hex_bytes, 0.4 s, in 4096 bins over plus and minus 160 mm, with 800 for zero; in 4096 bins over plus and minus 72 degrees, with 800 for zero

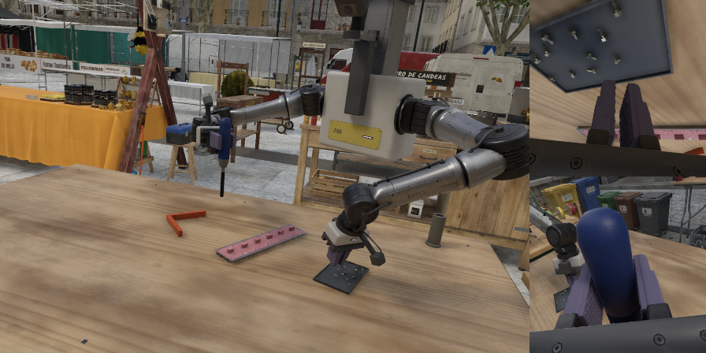R -89 202 993, 49 -2 -87, -87 0 -49, 32. L 219 444 848, -13 95 29, -91 0 -41, 9. Base. Camera 501, 2 28 96, 100 -9 0

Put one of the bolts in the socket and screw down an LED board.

800800800800800800FF77F47EF8E28008007FBE5C800800800
